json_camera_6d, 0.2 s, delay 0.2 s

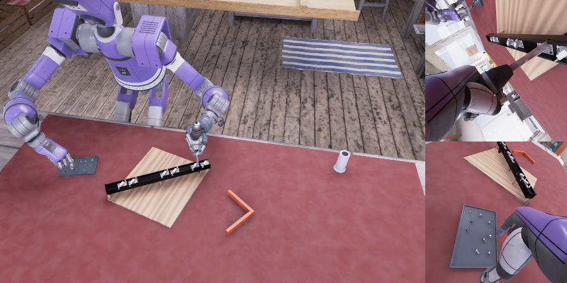R -602 87 1389, -12 61 78, 93 34 -12, 50, tips 15 3 124, 15 91 126, 7 43 74, -10 40 66. L -48 45 1250, 17 83 -54, 98 -21 -2, 0, tips 37 -65 102, 19 -35 72, 5 -34 71, -9 -30 67. Base. Camera 1082, -1 -72 -70
{"right": {"position": [-0.602, 0.087, 1.389], "rotation": [0.340, -0.717, 0.609, 0.933, 0.336, -0.125], "gripper": 0.050, "thumb": [0.015, 0.003, 0.124], "index": [0.015, 0.091, 0.126], "middle": [0.007, 0.043, 0.074], "ring": [-0.010, 0.040, 0.066]}, "left": {"position": [-0.048, 0.045, 1.250], "rotation": [0.128, 0.521, 0.844, 0.978, -0.208, -0.020], "gripper": 0.000, "thumb": [0.037, -0.065, 0.102], "index": [0.019, -0.035, 0.072], "middle": [0.005, -0.034, 0.071], "ring": [-0.009, -0.030, 0.067]}, "base": [0.000, 0.000, 0.000]}

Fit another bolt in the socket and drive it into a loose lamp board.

{"right": {"position": [-0.602, 0.087, 1.389], "rotation": [0.340, -0.716, 0.609, 0.933, 0.337, -0.125], "gripper": 0.049, "thumb": [0.015, 0.002, 0.124], "index": [0.015, 0.091, 0.126], "middle": [0.007, 0.043, 0.074], "ring": [-0.010, 0.040, 0.066]}, "left": {"position": [-0.049, 0.044, 1.253], "rotation": [0.136, 0.534, 0.835, 0.977, -0.214, -0.022], "gripper": 0.000, "thumb": [0.034, -0.072, 0.098], "index": [0.021, -0.043, 0.054], "middle": [0.006, -0.042, 0.056], "ring": [-0.009, -0.042, 0.049]}, "base": [0.000, 0.000, 0.000]}
